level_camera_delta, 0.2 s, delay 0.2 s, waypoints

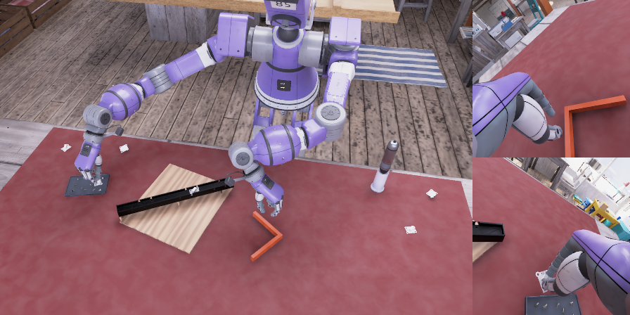R -491 985 906, 0 100 0, -40 0 -91, 0, tips 15 37 125, 16 56 126, 7 45 65, -10 42 57. L 97 984 760, 0 100 0, -90 0 43, 9, tips 15 -30 125, 15 -64 126, 7 -44 74, -10 -40 66. Base. Camera 1082, 0 70 72, 100 1 0

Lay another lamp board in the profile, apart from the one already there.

R499500501500500500500t501508498i501493498m500500500r500500500 L499500501500500500501t499501500i500500500m500500500r500500499 B503508499
